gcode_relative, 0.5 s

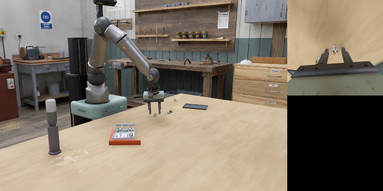R 457 54 27, -8 23 -97, -85 -52 -5, 42. Base. Camera 1261 -1090 430, -60 77 -22, 79 61 0

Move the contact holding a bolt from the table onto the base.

G91 G1 X-0.6 Y4.0 Z5.7 A-8.1 B-3.5 C44.9 S42.2
